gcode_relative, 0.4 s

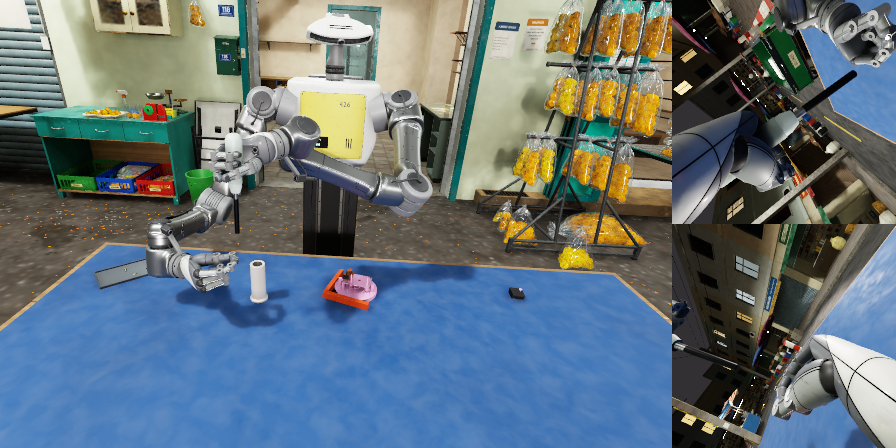R 666 -189 173, -18 96 22, 98 19 -5, 0, tips 19 45 122, 20 56 123, 7 49 68, -11 47 60. L 727 -181 399, 99 -9 -6, 9 99 13, 0, tips 18 -47 133, 18 -60 134, 6 -44 82, -10 -40 77. Base. Camera 1391 39 628, -90 -1 -43, -3 100 5

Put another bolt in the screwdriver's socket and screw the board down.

T1 G91 G1 X1.3 Y4.1 Z3.0 A1.2 B-0.7 C0.8 S0.0
T2 G91 G1 X-0.4 Y0.0 Z0.2
